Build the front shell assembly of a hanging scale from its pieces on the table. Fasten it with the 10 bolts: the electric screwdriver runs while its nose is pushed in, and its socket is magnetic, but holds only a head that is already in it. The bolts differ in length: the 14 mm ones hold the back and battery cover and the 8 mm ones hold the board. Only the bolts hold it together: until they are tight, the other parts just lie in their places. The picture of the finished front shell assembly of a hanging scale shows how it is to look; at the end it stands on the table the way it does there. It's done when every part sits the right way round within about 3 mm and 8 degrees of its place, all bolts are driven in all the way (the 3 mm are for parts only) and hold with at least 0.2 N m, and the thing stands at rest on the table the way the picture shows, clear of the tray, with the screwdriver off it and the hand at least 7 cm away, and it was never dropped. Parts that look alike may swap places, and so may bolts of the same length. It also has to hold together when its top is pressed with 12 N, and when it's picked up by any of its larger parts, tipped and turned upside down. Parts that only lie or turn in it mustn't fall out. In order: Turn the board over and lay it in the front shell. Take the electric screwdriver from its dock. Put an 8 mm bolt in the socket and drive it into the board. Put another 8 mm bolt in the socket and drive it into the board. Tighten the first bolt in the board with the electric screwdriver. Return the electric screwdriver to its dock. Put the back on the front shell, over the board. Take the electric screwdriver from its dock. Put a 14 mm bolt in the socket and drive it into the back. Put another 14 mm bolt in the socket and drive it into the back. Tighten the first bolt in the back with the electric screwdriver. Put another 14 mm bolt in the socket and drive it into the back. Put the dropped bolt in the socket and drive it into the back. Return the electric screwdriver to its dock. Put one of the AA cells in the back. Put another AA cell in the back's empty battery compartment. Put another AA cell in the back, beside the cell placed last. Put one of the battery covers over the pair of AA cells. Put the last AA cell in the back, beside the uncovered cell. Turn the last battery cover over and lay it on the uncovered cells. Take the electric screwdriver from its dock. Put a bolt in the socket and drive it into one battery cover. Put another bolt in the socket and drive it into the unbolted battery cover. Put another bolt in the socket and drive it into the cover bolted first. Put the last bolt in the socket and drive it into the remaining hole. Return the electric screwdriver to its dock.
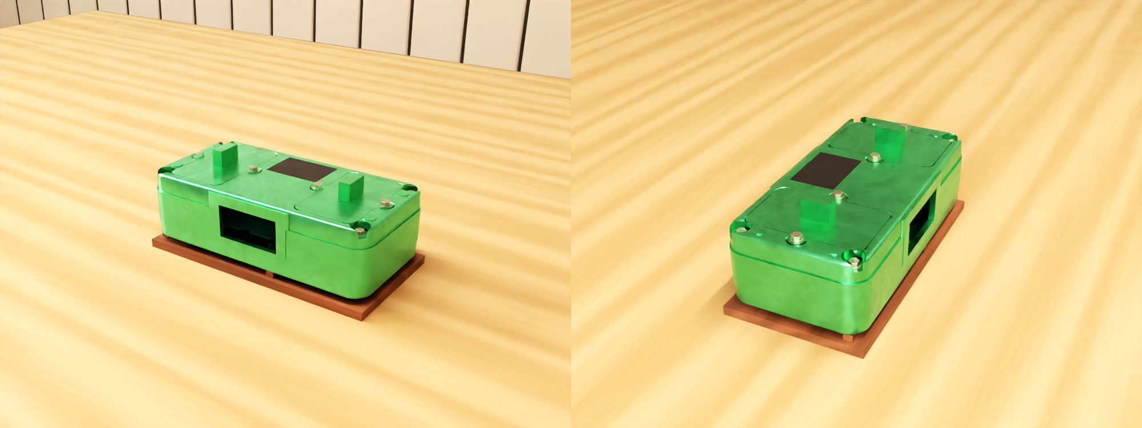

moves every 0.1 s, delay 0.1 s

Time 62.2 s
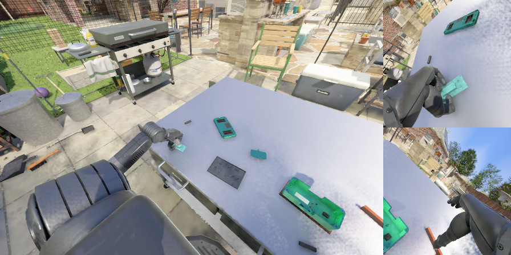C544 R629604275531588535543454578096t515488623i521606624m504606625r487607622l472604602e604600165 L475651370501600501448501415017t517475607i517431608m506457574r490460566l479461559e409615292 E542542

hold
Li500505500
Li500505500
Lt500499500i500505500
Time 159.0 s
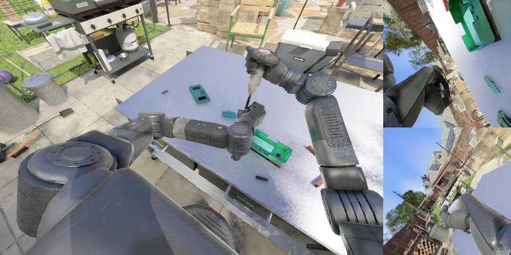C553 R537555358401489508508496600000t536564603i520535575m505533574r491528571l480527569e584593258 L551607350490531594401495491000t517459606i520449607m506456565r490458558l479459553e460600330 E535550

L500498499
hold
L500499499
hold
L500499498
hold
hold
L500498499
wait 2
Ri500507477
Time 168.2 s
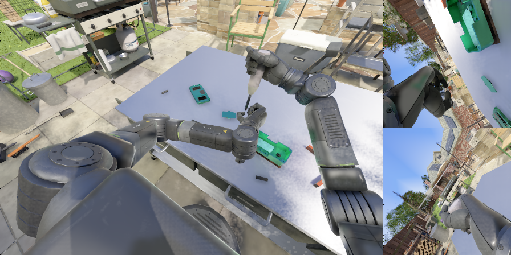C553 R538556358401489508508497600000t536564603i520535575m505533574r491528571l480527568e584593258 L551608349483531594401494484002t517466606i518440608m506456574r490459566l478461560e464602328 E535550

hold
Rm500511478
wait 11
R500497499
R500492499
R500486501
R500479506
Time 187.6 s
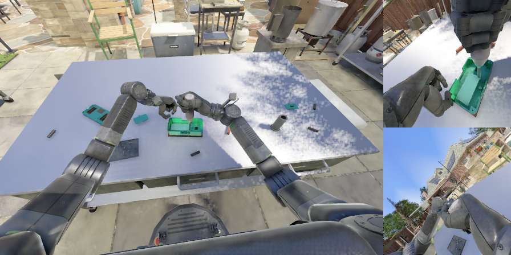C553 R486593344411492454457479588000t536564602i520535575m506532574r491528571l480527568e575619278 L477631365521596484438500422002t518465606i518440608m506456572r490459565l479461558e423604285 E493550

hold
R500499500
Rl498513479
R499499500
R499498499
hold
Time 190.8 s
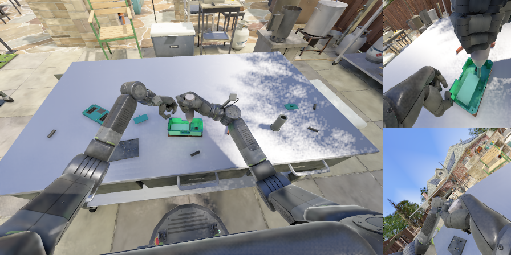C553 R486593344411491454457479588000t536564602i520535575m505532574r491528571l480527568e568623276 L477631365521596484438500422002t518465606i518440608m506456572r490459565l479461558e423604285 E493550

hold
R500503499
R500504499499500502500
Rt497509495
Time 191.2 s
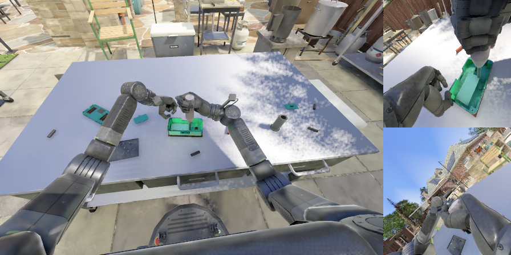C553 R486594344411491454457479588000t537564602i520535575m506532574r492528571l480527568e568623276 L477631365521596484438500422002t518465606i518440608m506456572r490459565l479461558e423604285 E493550

Rm500512480
hold
Rr498512479
Rt497510494
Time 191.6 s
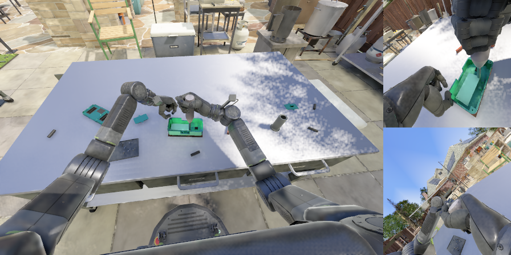C553 R486594344411491455457479588000t536564603i520535575m506532574r492528571l480527568e568623276 L477631365521596484438500422002t518465606i518440608m506456572r490459565l479461558e423604285 E493550

hold
hold
hold
hold
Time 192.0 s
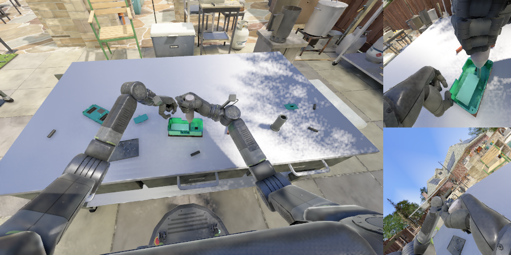C553 R486594344411491455457479588000t536564603i520535575m506532574r491528571l480527568e568623276 L477631365521596484438500422002t518465606i518440608m506456572r490459565l479461558e423604285 E493550

hold
Ri500507477
Re481506492
hold
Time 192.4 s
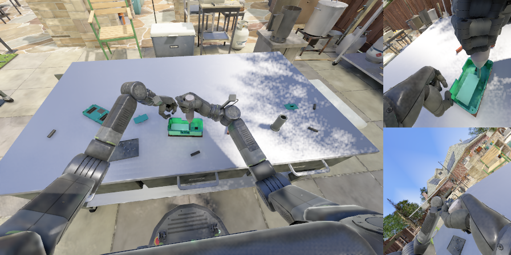C553 R486594344411491455457479588000t536564603i520535575m506532574r491528571l480527568e568623276 L477631365521596484438500422002t518465606i518440608m506456572r490459565l479461558e423604285 E493550

R499502499
R499500499500499500500e504499502
R500499503498499500500e508497506
R500499508495500501500e508495508
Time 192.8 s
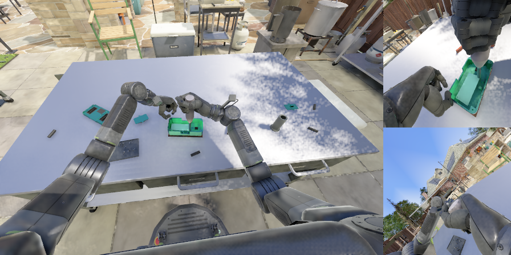C553 R486594344411491455457479588000t536564603i519535575m506532574r491528571l480527568e565624275 L477631365521596484438500422002t518465606i518440608m506456572r490459565l479461558e423604285 E493550

R501500515491500501500i501507477m499512480
R501499519489500501500
R501500521487500501500
R501500521487500501500t497510493
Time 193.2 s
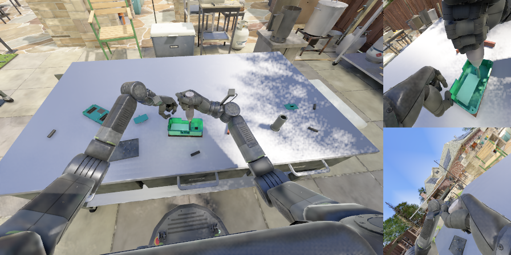C553 R486593350412486455457489589000t536564603i520535575m505532574r491528571l480527568e567621279 L477631365521596484438500422002t518465606i518440608m506456572r490459565l479461558e423604285 E493550

R500502520487500501500
R500503520488500501500
R499502516490500500500
R500501510493500500500t498510494
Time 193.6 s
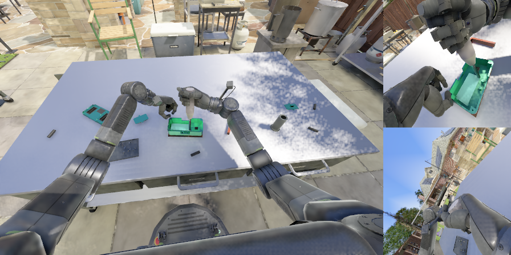C553 R486593359412477459456505590000t536565602i520535575m505532574r491528571l480527568e566618284 L477631365521596484438500422002t518465606i518440608m506456572r490459565l479461558e423604285 E493550

R500501505
R500500501499501501500l498513480
hold
hold
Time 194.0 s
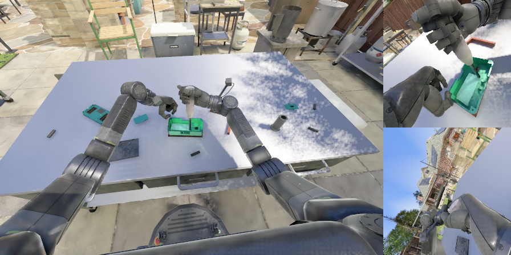C553 R486594362412475461457512589000t537564603i520535575m505532574r491528571l480527568e566617286 L477631365521596484438500422002t518465606i518440608m506456572r490459565l479461558e423604285 E493550

Rr499512479
hold
Rm500512480
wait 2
R500498499
hold
R500497499
hold
R500497500
R500496500
Rr498512479
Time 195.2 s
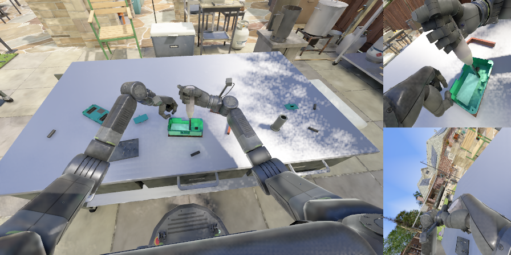C553 R486593362412475461457512590000t537564603i520535575m506532574r492528571l480528568e566617286 L477631365521596484438500422002t518465606i518440608m506456572r490459565l479461558e423604285 E493550

R499495499
R499495499
Rt497510493
R500496499
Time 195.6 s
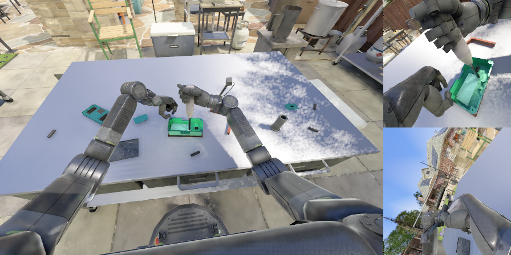C553 R486593362412474461457511590000t537564603i520535575m506532574r491528571l480528568e565617286 L477631365521596484438500422002t518465606i518440608m506456572r490459565l479461558e423604285 E493550

hold
R500496499
R500497500
R500497500
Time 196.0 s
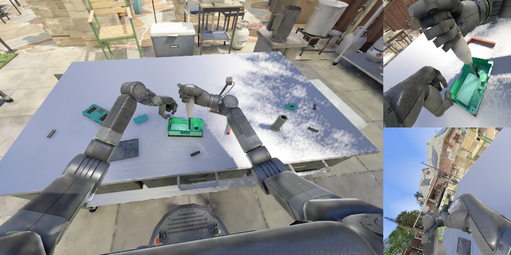C553 R486592362412474461457511590000t536565602i520535575m505532574r491528571l480528568e565617286 L477631365521596484438500422002t518465606i518440608m506456572r490459565l479461558e423604285 E493550

hold
hold
Rt497509494
hold
Rt497509495
hold
hold
Rr499512479
hold
hold
hold
hold
hold
hold
hold
hold
Rt498510494
hold
hold
hold
hold
hold
hold
hold
Rt497510493
hold
hold
hold
hold
Rr498512479
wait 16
Rr499512479
R500495500 L497499497501502500500t500501500
R500490502 L492500494501504500500t500502500i500499500m500500501r500500501l500500501
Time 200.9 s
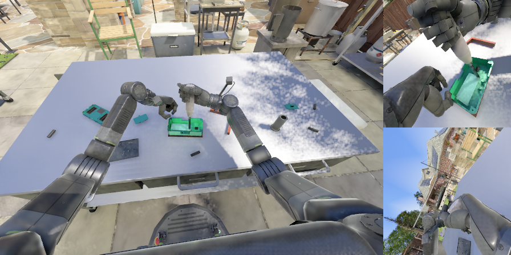C553 R486592362412474461457511590000t536564602i520535575m505532574r491528571l480528568e565617286 L477631365521596484438500422002t518465606i518440608m506456572r490459565l479461558e423604285 E493550

R499481505 L484502489502508501500t500503500i500498500m500500502
R499472507 L477504484503513502500l500500501
R497462506502499498500e505484518 L468506477505518502500
R495454505505499497500 L460507473506522502500
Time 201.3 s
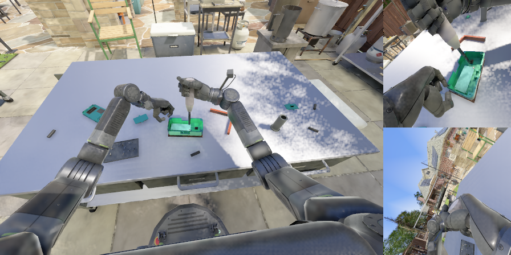C553 R486584365412474461457511590000t536564602i520535575m505532574r492528571l480528568e565614289 L470632360517597484427502431005t517467606i518439608m506456574r490459566l479461559e419605282 E493550

R492451502507498497500 L455508471506524502500
R491450500507499498500 L453507471506526503500
R490449499507499498500 L452508469506526503500
R490449499507499498500e498474522 L453507468506526503500
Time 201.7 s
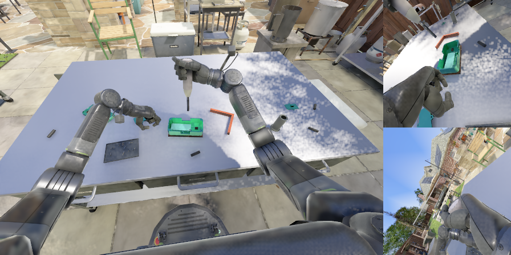C553 R483565366412480457455504589000t536564602i520535575m505532574r492528571l480528568e566606297 L452636349509599489409504460005t517468606i518438608m506456574r490459566l479461559e407605275 E493550

R491449500507498498500 L455508469505525503500
R492450500507498497500 L456508471505525503500
R493456500507499497500 L461508476505522502500
R494464500506499498500 L468506481504517502500
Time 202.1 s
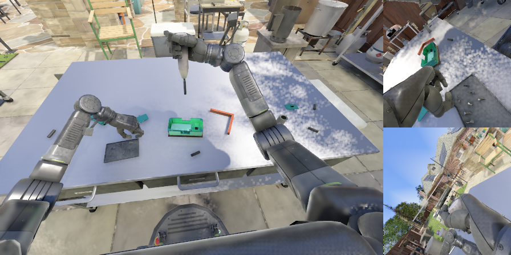C553 R479546366413487453453497588000t536564602i520535575m505532574r492528571l480528568e565596306 L433640337502600495400502494005t517468606i518438608m506456574r490459566l479461559e397603267 E493550

R496474499504499499500 L478504486502512501500
R498482499503500499500 L487502491501508501500
R500491499 L495501495
hold
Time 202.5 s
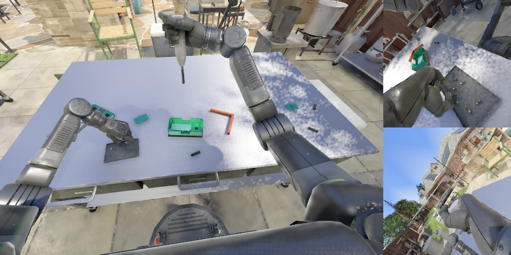C553 R478537366413490452452493588000t536564602i520535574m505532574r492528571l480528568e563589311 L425642332501600498400501509005t517468606i518438608m506456574r490459566l479461559e392602264 E493550

Rr498512480
hold
Ri502507477
hold
hold
Ri501507477
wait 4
Rr499512480 L501501496501500498500
L501505493500500496500
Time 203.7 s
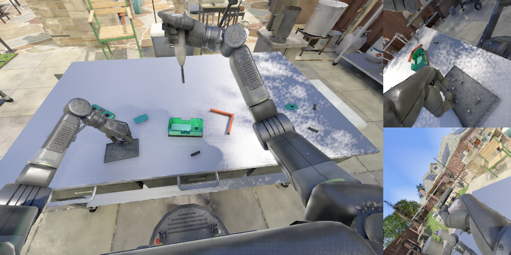C553 R478537366413490452453493588000t536564602i520535574m505532574r491528571l480528568e563589311 L424642332501600498400501509005t517468606i518438608m506456574r490459566l479461559e392602264 E493550

L500509490500500495500
L500510491500500494500
L500510494
L501508497
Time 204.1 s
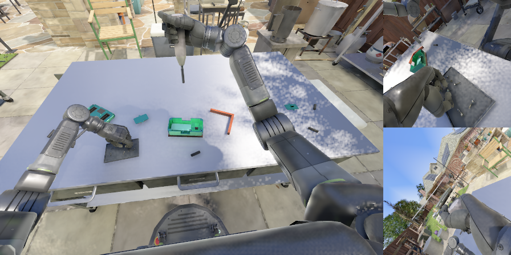C553 R478537366413490452453493588000t536564602i520535574m505532574r492528571l480528568e563589311 L425646329508600498401508509005t517468606i518438608m506456574r490459566l479461559e392604261 E493550

L501505499
hold
L501500499500500500500
hold
Lt500501501
hold
Lt500497501i500504500
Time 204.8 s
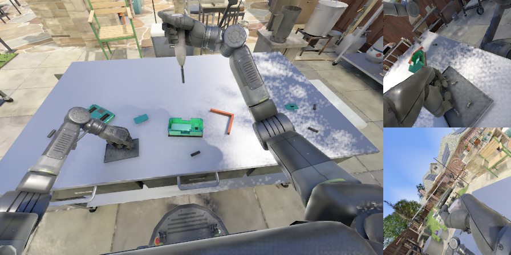C553 R478537366413490452453493588000t536564602i520535574m506532574r492528571l480528568e563589311 L425648329509600498401509510005t518467606i518438608m506456574r490459566l479461559e392604260 E493550

Lt500496501i500505500
Li500505500
Lt500498500i501505500
Lt500499500i501505500
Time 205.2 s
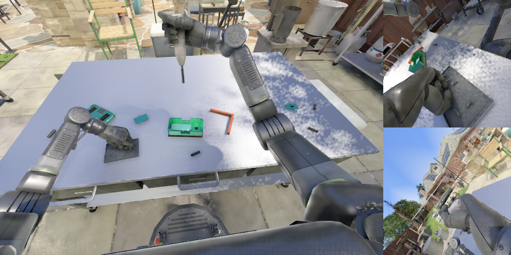C553 R478537366413490452453493588000t536564602i520535574m505532574r492528571l480528568e563589311 L424648329509600498401509510000t518464606i518443608m506456574r490459566l479461559e392604260 E493550

Rm499512480 Lt500499501i501505500
Lt500498501
L500500499t500497501
L500500499500500501500t500496500
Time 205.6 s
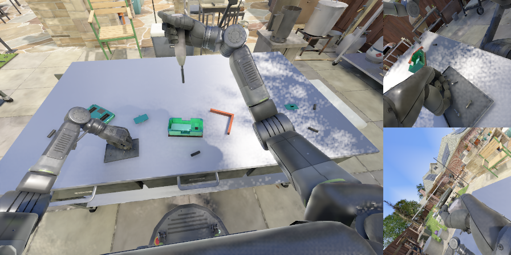C553 R477537366413490452453493588000t536564602i520535574m505532574r492528571l480528568e563589311 L425648329509600498401509510000t517462606i520448608m506456574r490459566l479461559e392604260 E493550

L500500499500500502500t500500499i500501499
L500501499500500503500t500499499i500504498m500500498r500500499l500500499
Rm500512480 L500501499500500504500m500500497r500500497l500500497
L500500499501500504500m500500497
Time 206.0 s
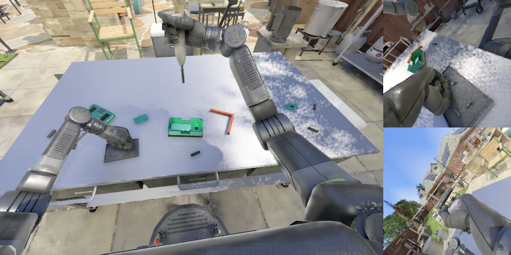C553 R477537366413490452453493588000t536564602i520535574m505532574r492528571l480528568e563589311 L424648329507600498401507510000t517461606i519448608m506456574r490459565l479461559e392604260 E493550

L500500499501500505500m500500497r500500497l500500498
Lt500499499i500502499r500500499
Rl497513480 L500501499500500503500t500499500i500501500m500500501r500500501l500500501
Ri500507477 Lt500501500i500499500
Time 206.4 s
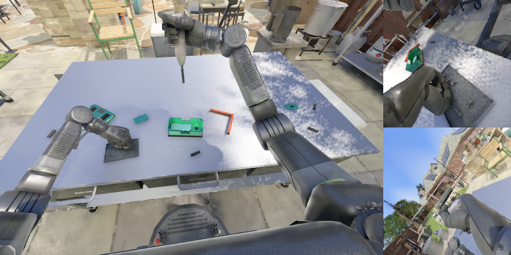C553 R477537366413490452453493588000t536564602i520535574m505532574r492528571l480528568e563589311 L424648329501600499400501510000t517462606i519449608m506456570r490460562l479460556e391604260 E493550

Rr498512480 Lt500502500i500498500
Rl498513480 Lt500503500i500497500
Lt500503500i499496501
Ri501507477
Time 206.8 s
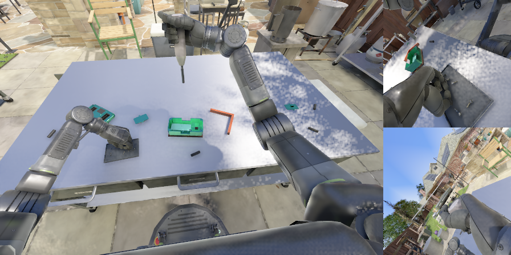C553 R477537366413490452453493588000t536565602i519535574m505532574r491528571l479528568e563589311 L424648329500600499400500510000t517464606i519447606m506456572r490460563l478461557e391604260 E493550

Li499496502
Lt500496501i500502502m500500503r500500503l500500502
R501498499 Li500503501
L500500499t500496500
Lt500495500
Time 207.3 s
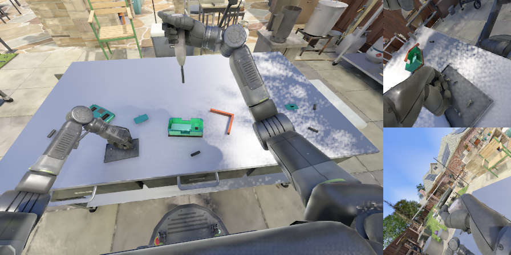C553 R477537366413490452453493588000t536564602i519535574m505532574r491528571l479528568e563589311 L424648329500600499400501510000t517463606i519447607m506456573r490460565l478461558e391604260 E493550

Lt500498499m500500499r500500499
L500499499t501498498i501502499m500500497r500500497l501500498
L500498499
L500495499i501503498m500500497r500500497l500500497
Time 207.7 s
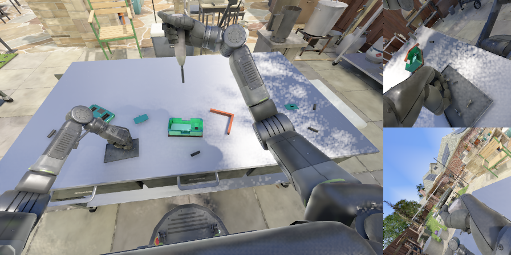C553 R477537366413490452453493588000t536564602i519535574m505532574r491528571l479528568e563589311 L424648329500600499400500510000t517461607i519448608m506456573r490460565l479461559e391604260 E493550

L500494499i500503499m500500497r500500497
Lm500500497l500500498
L501497500m500500497r500499498l500499498
Lt500497499
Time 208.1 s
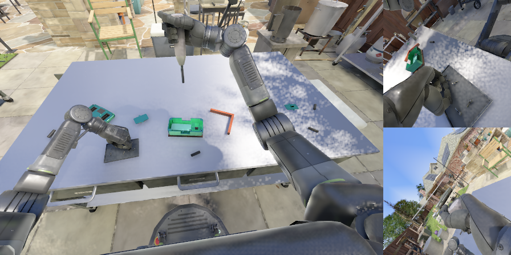C553 R477537366413490452453493588000t536564602i519535574m505532574r491528571l479528568e563589311 L424647329500600499400500510000t518461606i519448608m506456569r490460561l479460556e391604260 E493550

hold
hold
Rl499513479
L501496499t500498499
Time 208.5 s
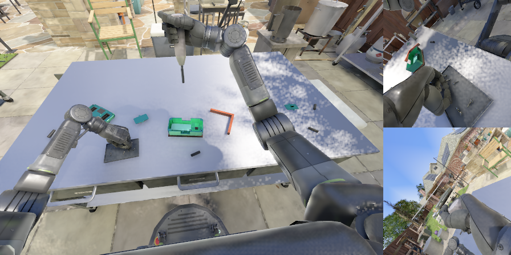C553 R477537366413490452453493588000t536564602i519535574m505532574r491528571l479528568e563589311 L424646329500600499400500510000t518461606i519448608m506456567r490459560l478459554e391603260 E493550

Rr499512479 L500491499t500499500m500500501l501500501
Rl498513479 L500487499i500501499r500500501
L500486498m500500502l500501502
L501488498m500500502r500500502
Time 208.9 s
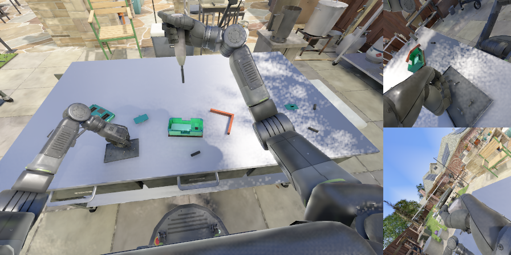C553 R477537366413490452453493588000t536565602i519535574m505532574r491528571l480528568e563589311 L424644329500600499400500510000t518461606i519448608m506456568r490459561l479459555e391603260 E493550

Lm500500502
L501497499m500500502l500500501
Ri502507477 Lr500501501
hold
Lm500500501
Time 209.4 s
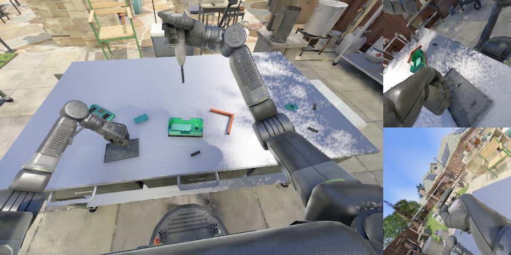C553 R477537366413490452453493588000t536565602i519535574m505532574r491528571l480528568e563589311 L424641329500600499400500510000t518461606i519448608m507456570r490459562l478460557e390602260 E493550

Lr500500501
Ll501500501
Ri501507477
hold
Rl498513480
Rr499513480
R500498498 L501497499
R498498498 L501491499
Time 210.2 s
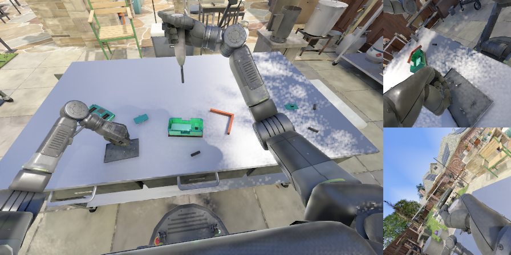C553 R477537366413490452453493588000t536565602i519534574m505532573r492527570l480527568e563589311 L424641329500600499400500510000t518461606i519448608m507457571r490459564l479460558e390602260 E493550

R493498498 L502485500501499501500
R486498497m500512481 L505481502504497502500
R478498495 L509480504507494504500
R470498493r498513480 L514482507512490508500
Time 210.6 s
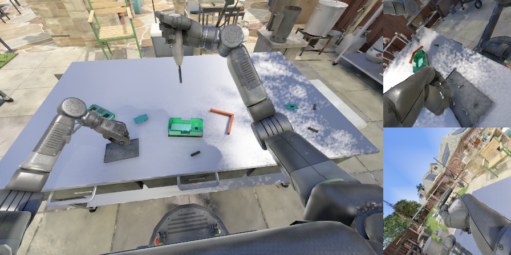C553 R475537366413490452453493588000t536565602i519534574m505532573r492527570l480527568e561588311 L424637329499600500400499509000t518461606i519448608m507457571r490459564l479460558e389601260 E493550

R464498493e480495503 L519484509517487510500
R460498493 L522484510519485511500
R458499494 L524483511520484512500
R459499494 L524484512520484512500
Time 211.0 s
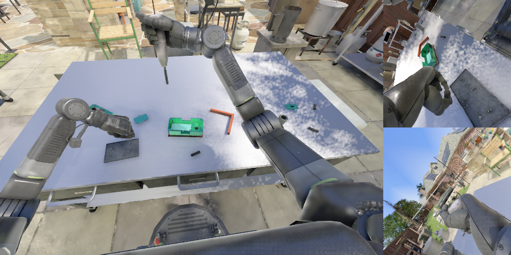C553 R462537364413490452452493588000t536565602i519534574m506532573r491527570l480527568e553587312 L430631333487598517401488493000t518461606i519448608m507457571r490459564l479460558e388602257 E493550

R460500494 L524485512521484512500
R460500493e476490501 L523485513521484512500
R463501492e483488502 L523485514521484512500
R473508490e494493502 L523485514521484512500
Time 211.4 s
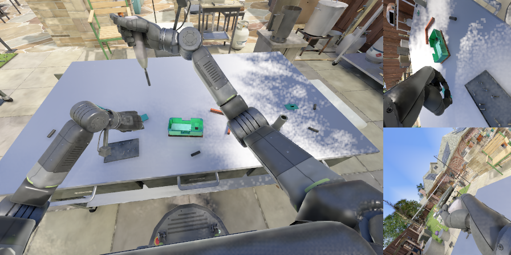C553 R443538362413490452452493587000t536565602i519534574m506532573r491527570l480527568e542584312 L439624340463584540410477463000t518461606i519448608m507457571r490459564l479460558e392606257 E493550

R487515488e504502499 L523485514521484512500
R501522487l497513481e512513496 L524486515521484513500
R511524487 L525486516520484513500
R515526488e517522492 L524488515520484513500
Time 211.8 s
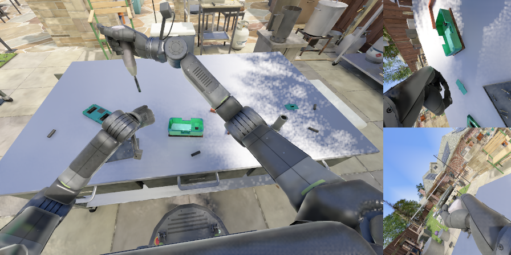C553 R436543358413490452453493588000t536565602i519534574m506532573r491527570l479527568e541585312 L447618347441563550425479438000t518461606i519448608m507457571r490459564l479460558e404612263 E493550

R514523489r499513481l498513481 L522488514519485512500
R511520491 L518489512517487510500
R507516493e507512493 L514490510514489508500
R504512496 L510493506510493506500
